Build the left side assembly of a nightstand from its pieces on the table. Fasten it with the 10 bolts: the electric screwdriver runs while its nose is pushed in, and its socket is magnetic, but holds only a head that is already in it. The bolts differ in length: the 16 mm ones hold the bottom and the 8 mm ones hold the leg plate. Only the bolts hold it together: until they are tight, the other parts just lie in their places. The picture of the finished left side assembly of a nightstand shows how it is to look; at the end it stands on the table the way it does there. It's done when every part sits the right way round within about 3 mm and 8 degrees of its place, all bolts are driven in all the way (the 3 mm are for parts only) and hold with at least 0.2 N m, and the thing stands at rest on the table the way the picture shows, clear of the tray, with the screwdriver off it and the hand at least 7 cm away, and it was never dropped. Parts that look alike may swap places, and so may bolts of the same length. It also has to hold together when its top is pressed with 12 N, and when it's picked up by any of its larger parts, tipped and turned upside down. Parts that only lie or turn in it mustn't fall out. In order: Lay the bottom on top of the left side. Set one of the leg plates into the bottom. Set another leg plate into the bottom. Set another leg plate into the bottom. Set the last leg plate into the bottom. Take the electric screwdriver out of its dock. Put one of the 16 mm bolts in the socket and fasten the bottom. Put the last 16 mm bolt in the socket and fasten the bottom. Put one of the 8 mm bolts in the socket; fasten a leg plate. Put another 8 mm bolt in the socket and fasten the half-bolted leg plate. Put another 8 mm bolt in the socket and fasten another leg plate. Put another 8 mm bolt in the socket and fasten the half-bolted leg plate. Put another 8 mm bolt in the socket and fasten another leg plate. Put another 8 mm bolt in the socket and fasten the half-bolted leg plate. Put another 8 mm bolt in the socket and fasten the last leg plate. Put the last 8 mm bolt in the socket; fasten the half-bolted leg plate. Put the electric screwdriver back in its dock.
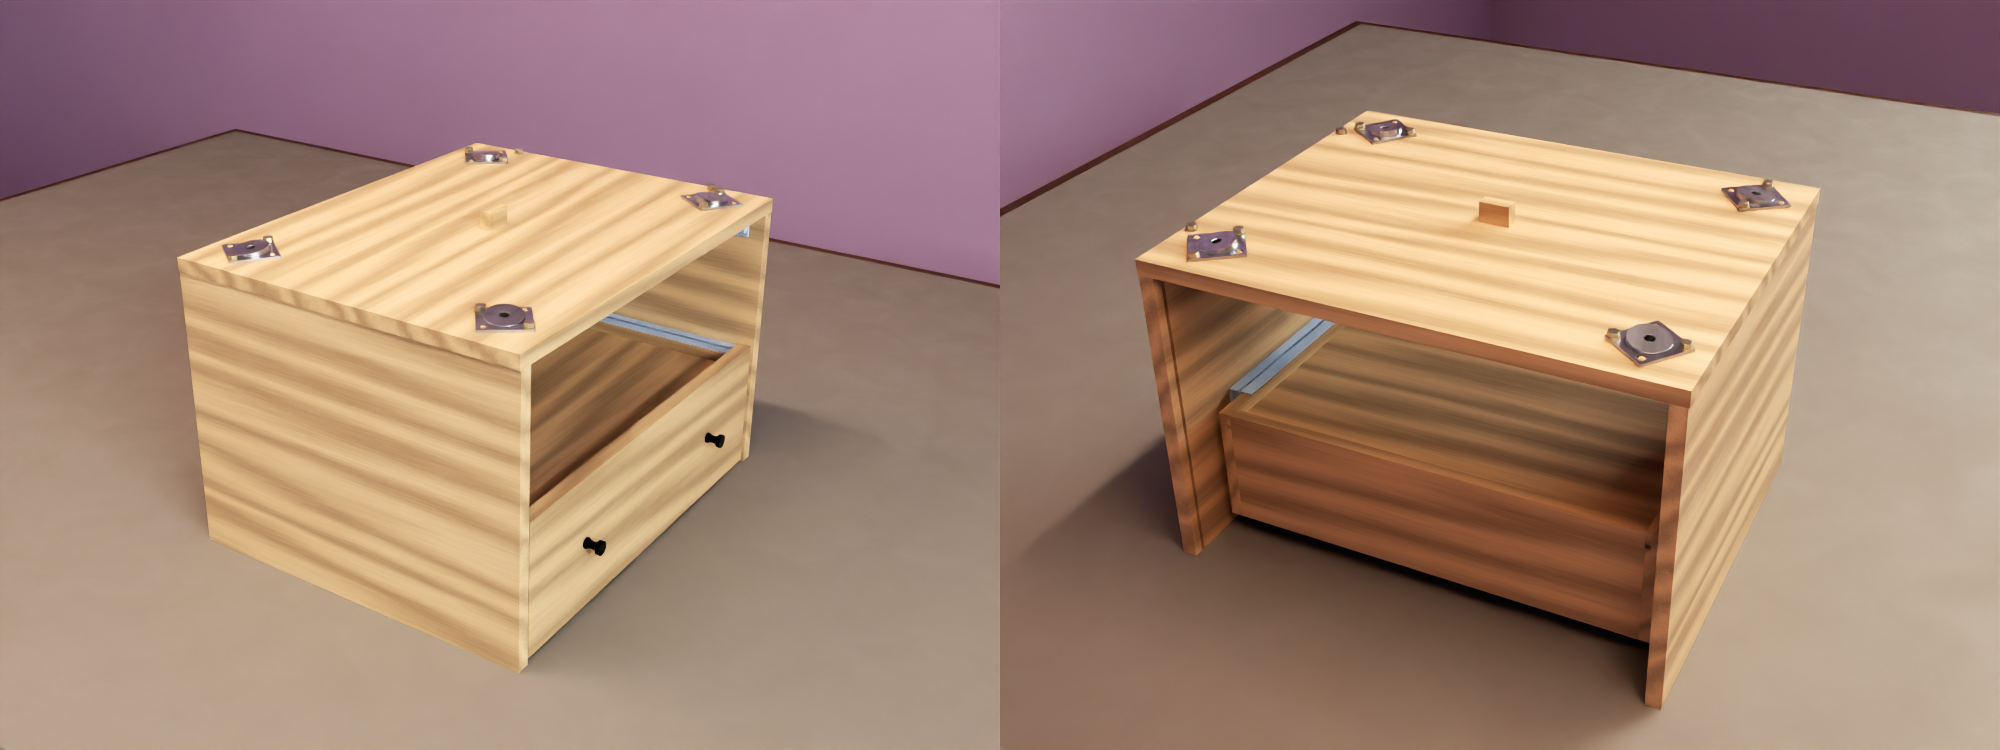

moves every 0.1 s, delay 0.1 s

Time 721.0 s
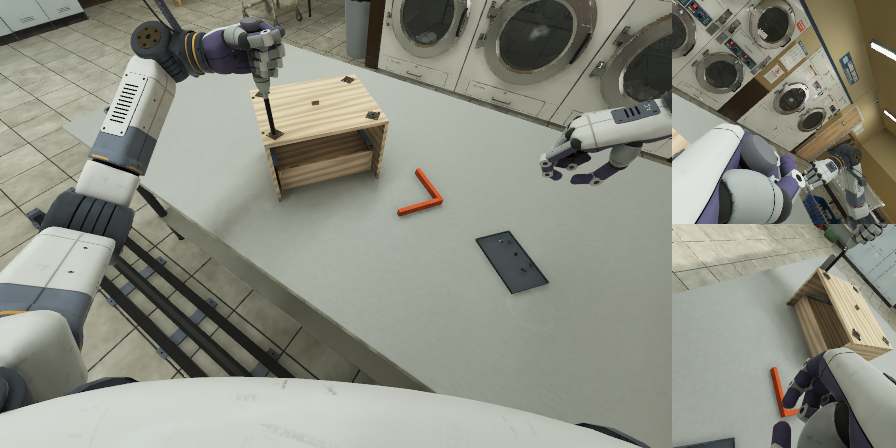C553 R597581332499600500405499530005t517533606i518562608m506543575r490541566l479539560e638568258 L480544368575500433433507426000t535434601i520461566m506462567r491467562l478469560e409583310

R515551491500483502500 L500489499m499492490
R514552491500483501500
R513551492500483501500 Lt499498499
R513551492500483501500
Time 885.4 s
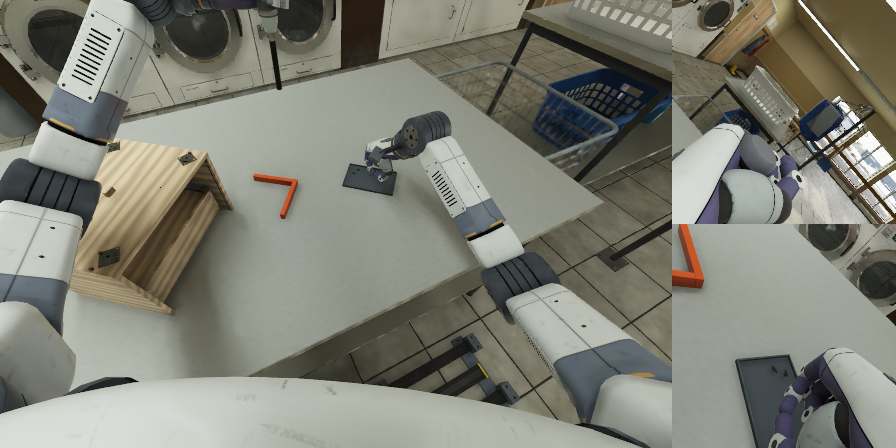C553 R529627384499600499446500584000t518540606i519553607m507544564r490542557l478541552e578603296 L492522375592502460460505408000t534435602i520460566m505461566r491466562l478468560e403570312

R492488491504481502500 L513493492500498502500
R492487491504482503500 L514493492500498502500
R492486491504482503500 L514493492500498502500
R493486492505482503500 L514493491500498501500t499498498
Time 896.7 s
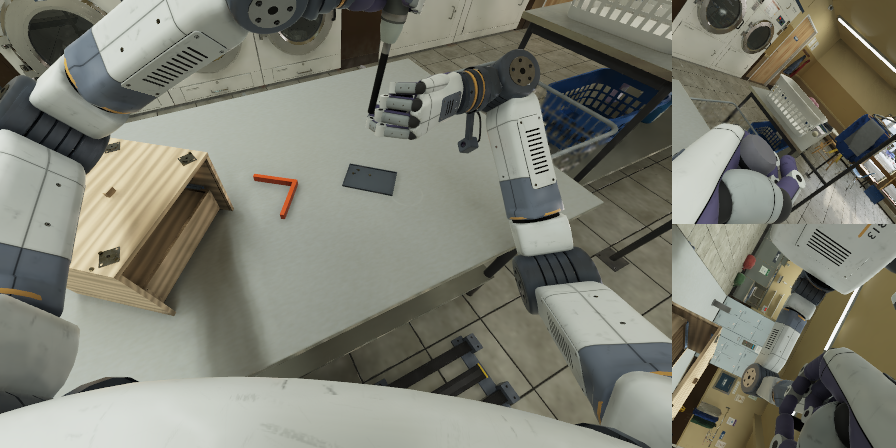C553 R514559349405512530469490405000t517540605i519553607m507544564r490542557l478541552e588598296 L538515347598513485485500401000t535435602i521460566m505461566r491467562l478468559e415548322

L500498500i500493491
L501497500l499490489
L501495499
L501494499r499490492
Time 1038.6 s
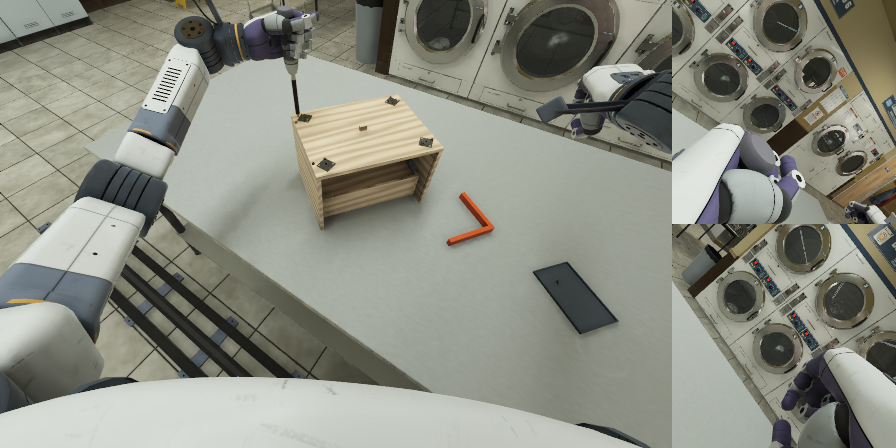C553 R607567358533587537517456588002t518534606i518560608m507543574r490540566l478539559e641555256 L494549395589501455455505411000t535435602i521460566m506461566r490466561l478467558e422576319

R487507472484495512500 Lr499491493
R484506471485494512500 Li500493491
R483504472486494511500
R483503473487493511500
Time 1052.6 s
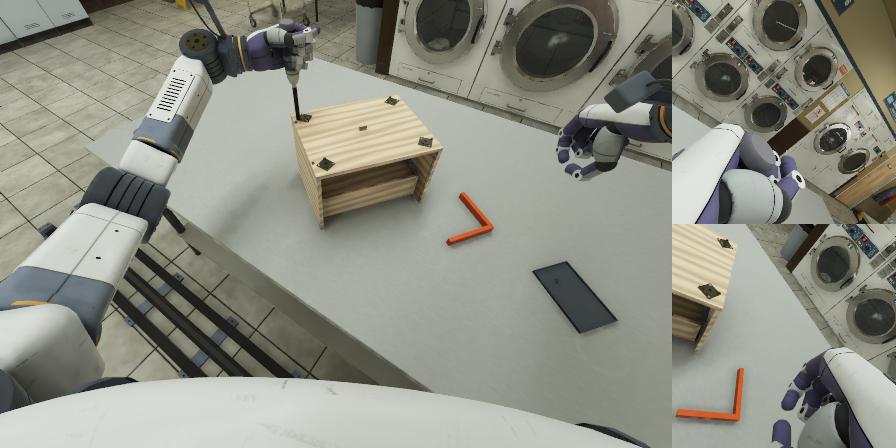C553 R594573333500600501508499600002t518534606i518560608m507543574r490540566l478539559e643551248 L494554395589503455455506411000t534435602i520460566m505461566r490466561l478467558e422579319

R501504501498498499500 L499503503r500490492
R503507501496496499500 L499497502
R506513500494492499500 L499487502
R508518499492489498500 L499478501499499499500
R510521497491486497500 L499474499t500497498l500493490
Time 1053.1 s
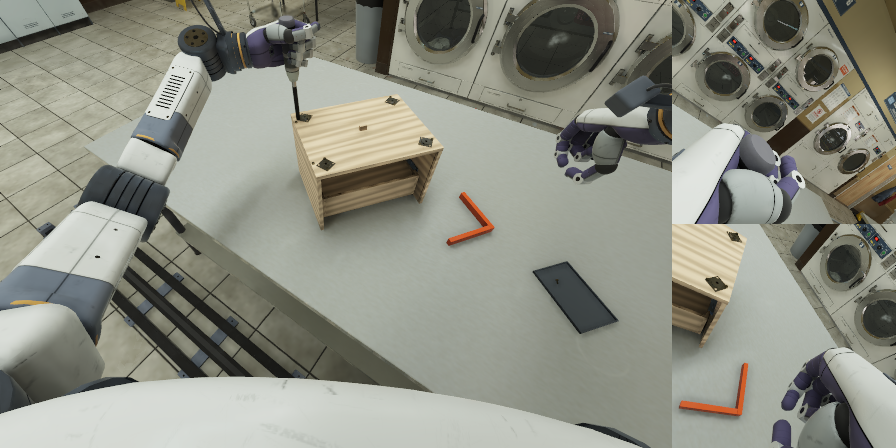C553 R596576333501600496502504600002t518534606i518560608m507543574r490540566l478539559e643551247 L494552395589502455455505411000t534435602i520460566m505461566r491466561l478467559e422578318

R511522495490484498500 L500481498i501493491
R512523496490483499500 L500490500r499491492
R513524496490483499500
R513524496491483500500
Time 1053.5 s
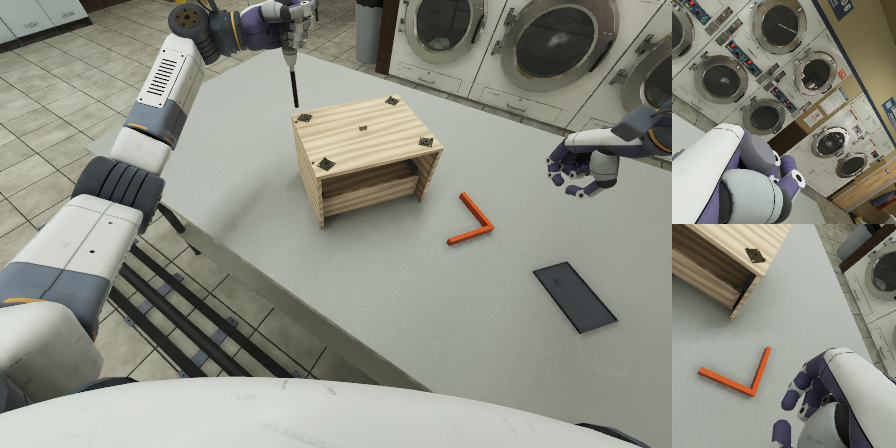C553 R600585331507598482481519596002t518534606i518560608m507543574r490540566l478539559e643553248 L494543395590501456456505410000t535434602i520460566m505461566r491466561l478467558e422575320

R512524495492482501500
R513525494494482502500
R513525494494482503500
R513524494495482504500 Lm501493492
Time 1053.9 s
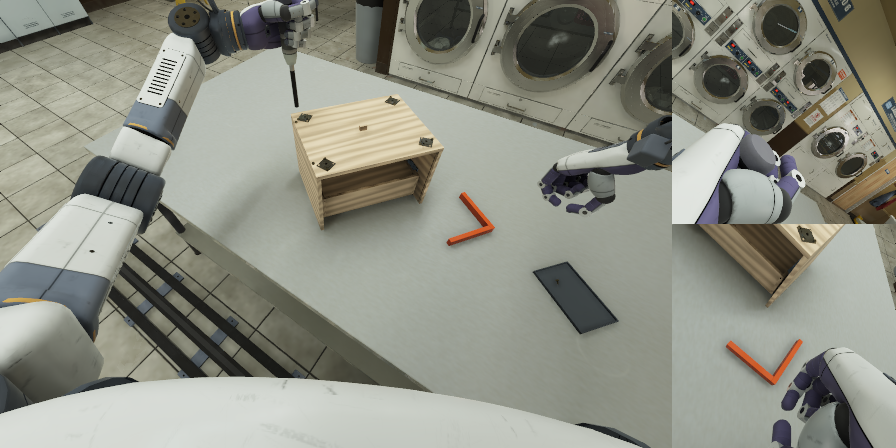C553 R606595329511596473457529585002t518534606i518560608m507543574r490540566l478539559e643554247 L494544395590501456456505410000t535434602i520460566m505461566r491466561l478467558e422575320

R512525494496481504500 Lt499498498
R513525493498481505500 Lr498491493
R514525493498482506500
R515526493499482507500
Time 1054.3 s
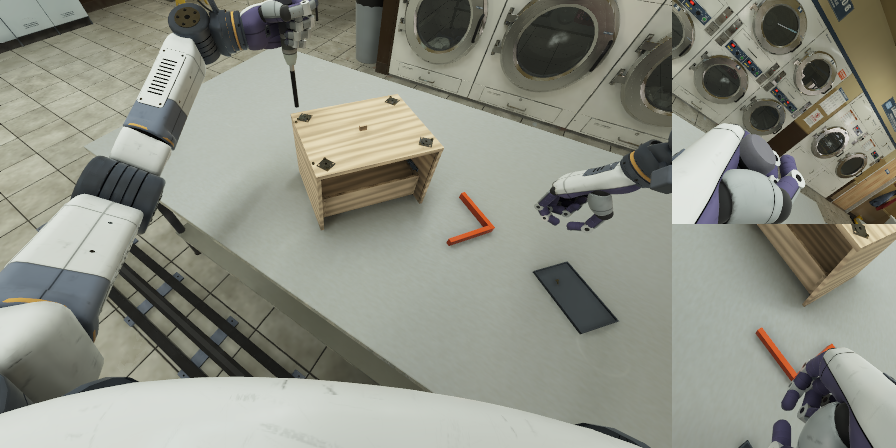C553 R611605326513595471434530569002t518534606i518560608m507543574r490540566l478539559e643556247 L494544395590501456456505410000t534434601i520460566m506461566r490466561l478467558e422575319

R514527493501482507500 Lm500493491
R514527493503482508500 Lt500499499l500492491
R515526492504483508500
R516526491505483508500 Lt500499500r499491492
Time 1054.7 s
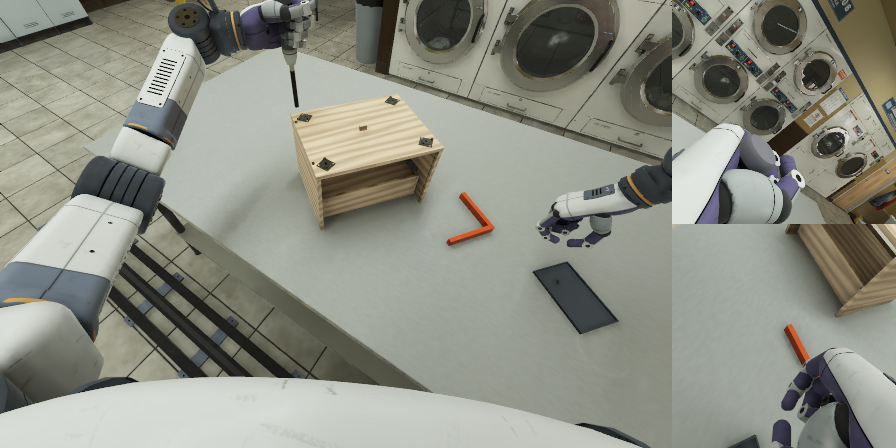C553 R617616323510596474416522549002t518534606i518560608m507543574r490540566l478539559e643559246 L494544395590501456456505410000t534434601i520460566m506461566r490466561l478467558e422575319

R517527490506484509500e500503498 Li502493491m499494491
R517528491508485509500 Le497498501
R518527491510485508500 Lt499498499r500490492
R517526490510486507500
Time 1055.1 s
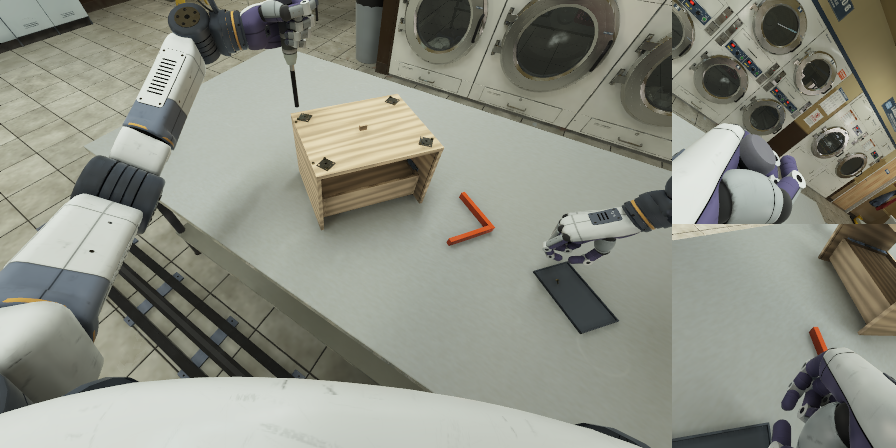C553 R624627320503599485405507530002t518534606i518560608m507543574r490540566l478539559e643560245 L494543395590501456456505410000t535435602i521460566m505461566r490466561l478467559e422574320

R516525491511488507500 Li501493491
R512524494509491505500 L500499499
R508521497506495503500 Li500493491
R504517498503497501500
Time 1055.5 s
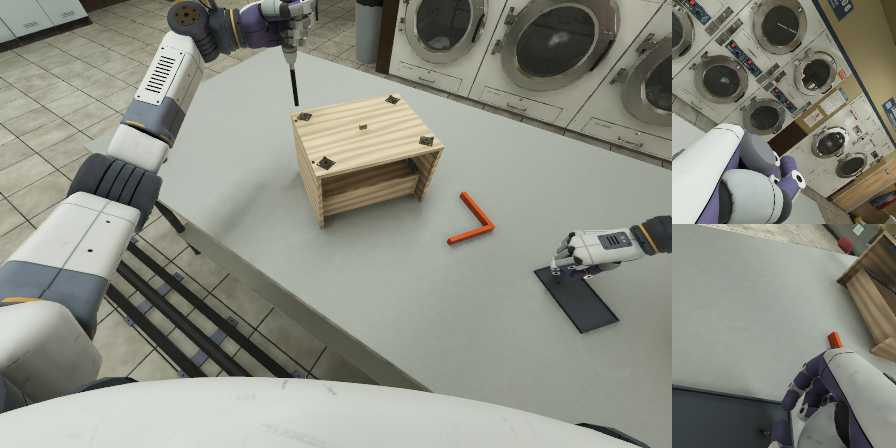C553 R630638317495600499401495513002t518534606i518560608m507543574r490540566l478539559e642563245 L494543395590501456456505410000t535435602i521460566m505461566r491466561l478467559e421574320

R502513499
R500510500e499502505 Lm500493491
R500508500
R500505500500500500500
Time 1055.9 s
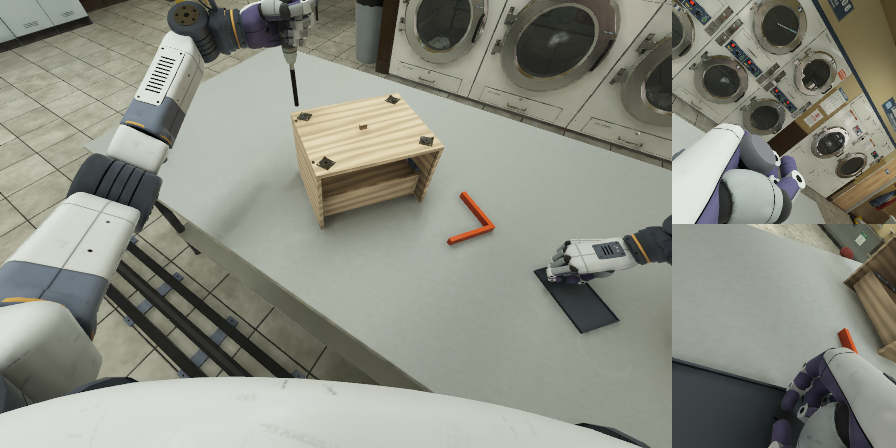C553 R631643317493600501401493510002t518534606i518560608m507543574r490540566l478539559e642565246 L494543395590501456456505410000t534435602i520460566m505461566r491466561l478467559e421574320

hold
Lr499491493
hold
Lt500497498m501493491
hold
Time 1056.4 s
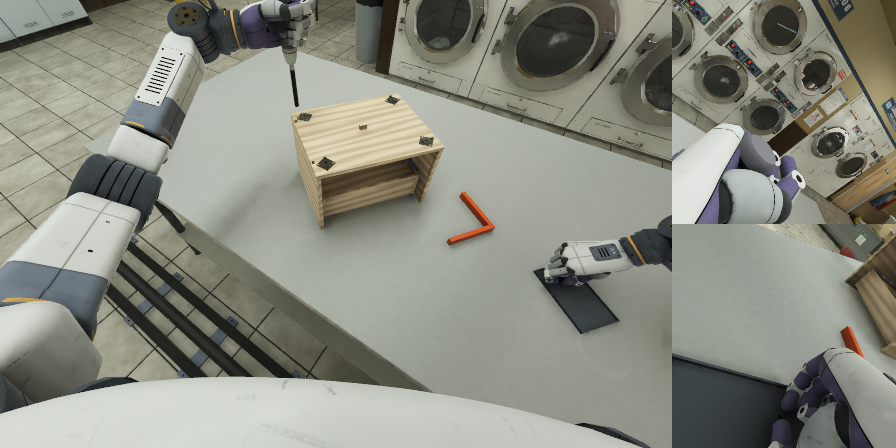C553 R631645317493600501401493510002t518534606i518560608m507543574r490540566l478539559e642566247 L494543395590501456456505410000t535434602i520460566m506461566r491466562l478467559e421574320

hold
hold
Ll501492490
Lr498491492
Lt499498499m500494491
hold
hold
hold
hold
Lm499494491r499490492
hold
Li501493491
Lr500490493
hold
Ll500493490
hold
Lr499491492
Lm500493491
hold
hold
hold
hold
Lm501493491
Ll500492491
hold
hold
hold
hold
Lm500493491
hold
hold
Ll501492491
Lt499499498m499493491r498491492
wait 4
Lt500498500r499490493
hold
hold
Lr500491492
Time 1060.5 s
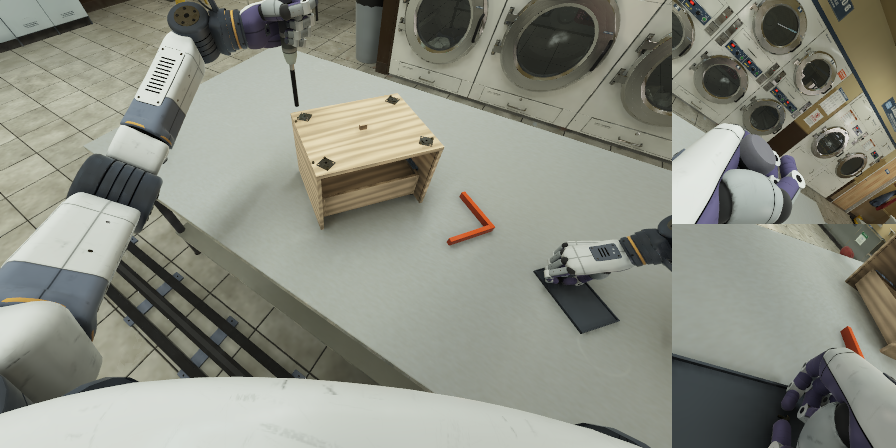C553 R631645317493600501401493510002t518534606i518560608m507543574r490540566l478539559e642566247 L494543395590501456456505410000t535435602i520460566m505461566r491466561l478467559e421574320

Lm500494491l500493490
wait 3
R500501500500498500500 Lm501493491
R500502500500495500500
R500503500500495500500
R499503500t500501500i500499500
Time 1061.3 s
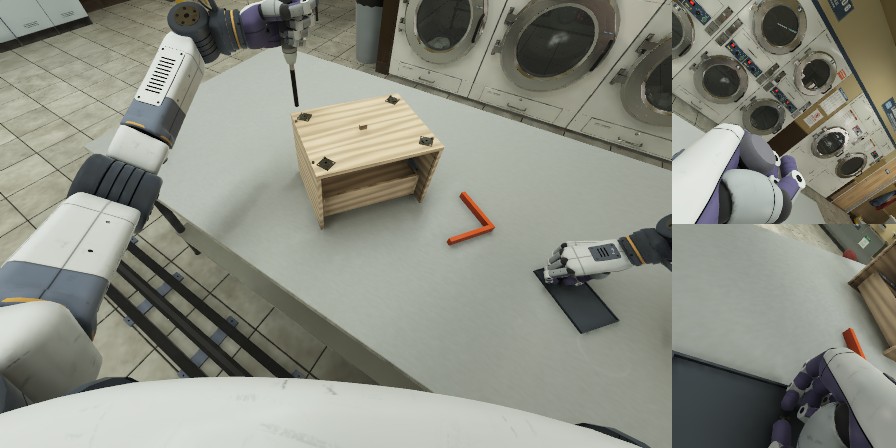C553 R631646317493600501400493507002t518534606i518560608m507543574r490540566l478539559e641567248 L494543395590501456456505410000t535435602i520460566m506461566r491466561l478467558e421574320

R499503500t500502500i500497499
Rt501504499i501495498m500500497r500500498l501500498
Rr500500497 Lm500493491
Rt500499501i500501501m500500499r500500499l501500500 Lr499491493
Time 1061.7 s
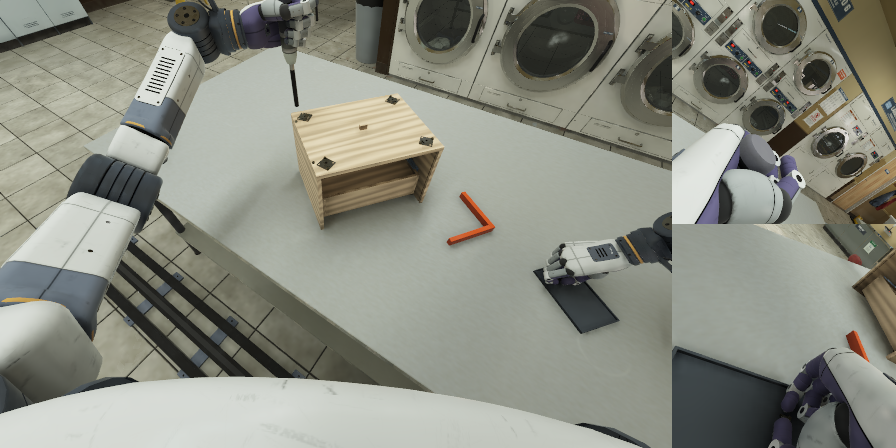C553 R631646317493600501400493505000t518536605i519557607m507543573r490540565l479539559e641567248 L494543395590501456456505410000t535435602i520460566m506461566r491466561l478467558e421574320

R500502500m500500502r500500502l500500502
R500500500t499496502i499504502 Lt499498498
Rt499496502m500500502 Lm499493491
Rt499497502
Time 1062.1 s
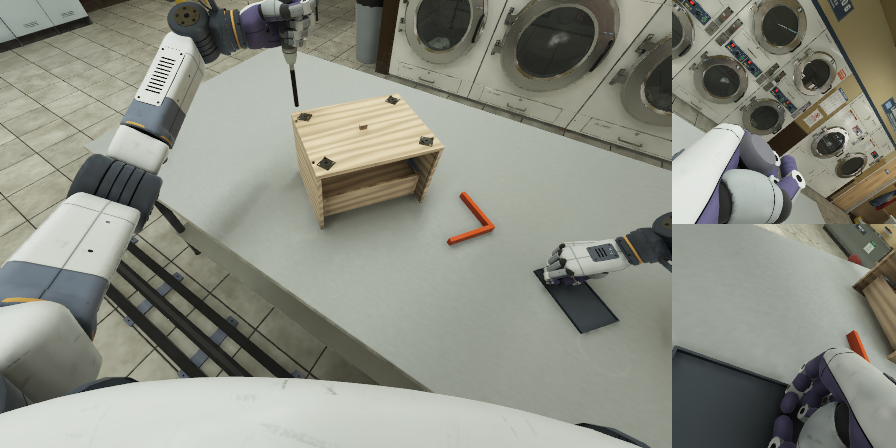C553 R631646317493600500400493505000t518538605i519557607m507543573r491540565l479539559e641567248 L494543395590501456456505410000t535435602i520460566m506461566r491466561l478467558e421574320

Ri499502501
Ll501492491
Rt500497502
hold
Lr498491492
R501503499 Lt500498499
Rt499500500i500499499
R501503500t500503499i501496498m500500498r500501498l500500498 Lm500493491
R501503502t501504498i501495498m500500497r500500497 Lt499498499
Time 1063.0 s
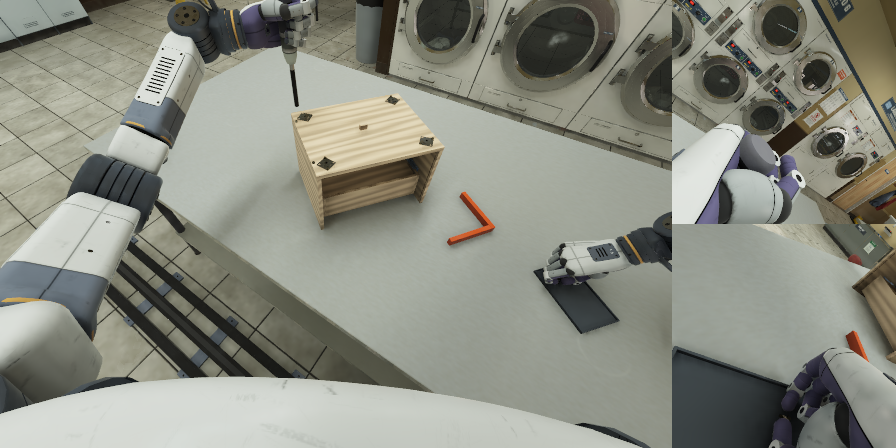C553 R631646317493600501400493505000t517536606i518559608m507543574r490540566l479539559e641567248 L494543395590501456456505410000t535435601i520460566m505461566r490466561l478467559e421574320

R500502503m500500497l501500497 Lr499490492
R500499503m500500497r500500497 Ll500493491
R500499503m500500497r500500497l500500498
R500502502t500501500i500499500m500500497l500500498 Lt500498499m501493491r500490492
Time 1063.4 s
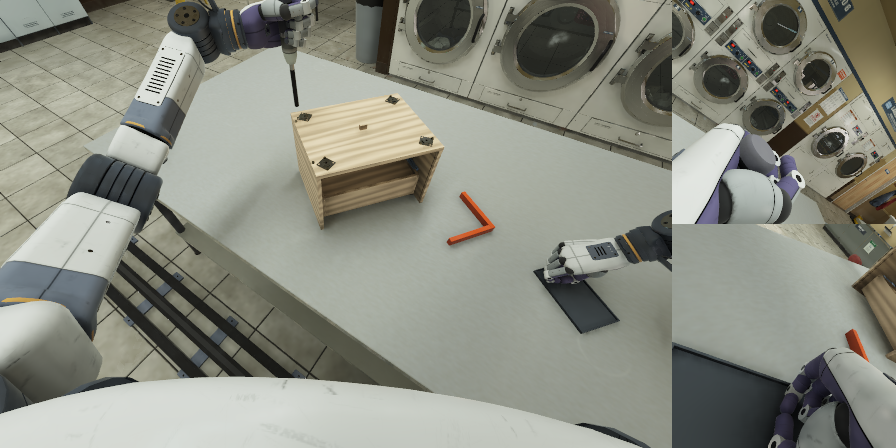C553 R631646318493600500400493505000t518539604i519555606m507543570r491540562l479539556e641568249 L494543395590501456456505410000t534435602i520460566m505461566r490466561l478467559e421574320

Rm500500497r499500497l500500498
Rt500502500i500499500m500500497l500501498
Rm500500497r500501498l500501498
Ri500498500m500501498r500501498l500501498
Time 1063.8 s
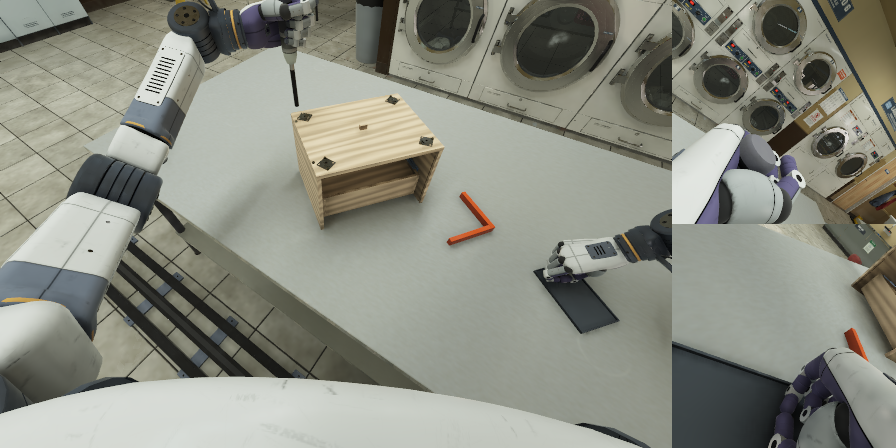C553 R631647319493600501400493505000t518540604i519554606m507543566r490540559l479540554e641568250 L494543395590501456456505410000t535435602i520460566m506461566r491466561l478467559e421574320

Rm500501498
Rr500501499l500501499 Lt499498499
Rt500502500 Lm500493491
Rr500501499
Rr499501499 Lr499491493
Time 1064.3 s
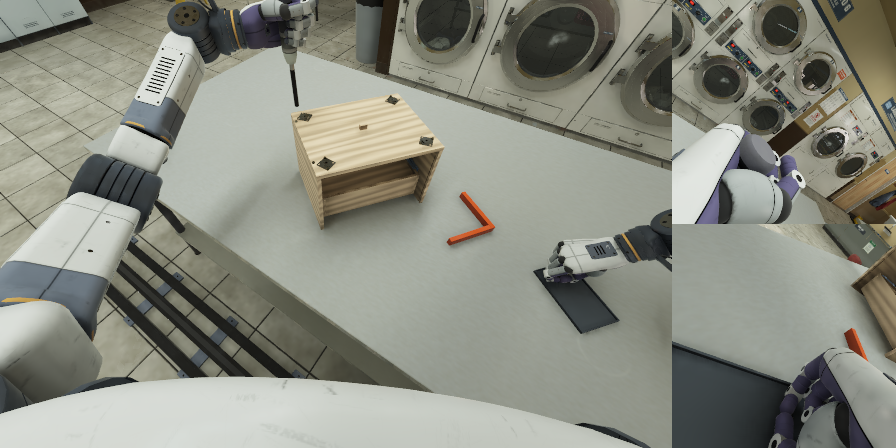C553 R631646319493600500400493505000t518540605i519554606m507544564r490541557l478541552e641568250 L494543395590501456456505410000t535435602i520460566m506461566r491466561l478467559e421574320

Lm499494491
hold
Rr500501500
hold
Lr498491492
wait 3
Lt499498498
Lm500493491r499490492
hold
hold
Rt500502499 Lr500490493
Lt500498499m501493491
hold
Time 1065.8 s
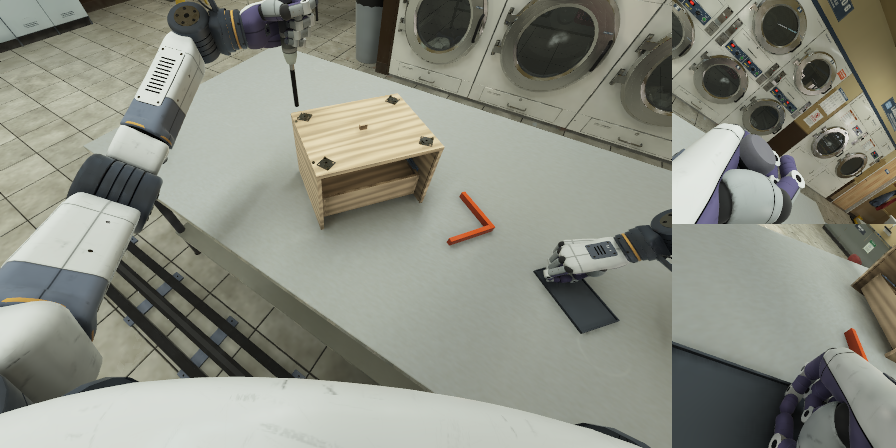C553 R631646319493600500400493505000t518540605i519554606m507544564r490543557l478542552e641568250 L494543395590501456456505410000t534435601i520460566m505461566r491466562l477467559e421574320

hold
Lr499491492
hold
Ll501492490
hold
Lm500493491
hold
hold
Lm499493491
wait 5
Lt499498499
hold
hold
Ll500493491
Lr498491492
Lm500493491
hold
hold
hold
Lr499490492
Lm501493491
R500501500
R500500500 Lr500490493
R500499500
R500498500i501497499
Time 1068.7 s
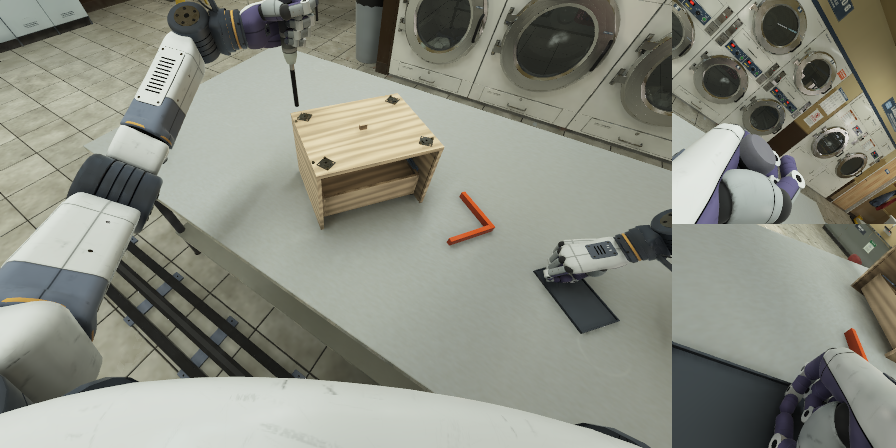C553 R631646318493600500400493505000t518540605i519554607m507544564r490543557l478542552e640568250 L494543395590501456456505410000t534435602i520460566m506461566r491466562l478467559e421574320

R500495500
R500493500t500503499 Lr499491492
R500492499i500497499 Lm500494491
R500491499
